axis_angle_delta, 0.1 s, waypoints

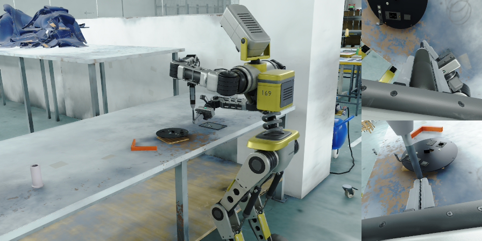R 467 -83 62, 8 92 -39, 100 -9 0, 2. L 468 -71 210, -1 -2 -100, 53 -85 1, 30. Base. Camera -794 1528 649, 62 -73 -27, -77 -64 -3

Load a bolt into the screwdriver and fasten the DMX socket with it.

right position: -0.1 0.0 0.0; rotation: -0.44 0.89 -0.09 0.4; gripper: 0.0
left position: -0.1 -0.3 0.0; rotation: 0.44 -0.62 -0.65 1.0; gripper: 2.0
base: 0.0 0.0 0.0
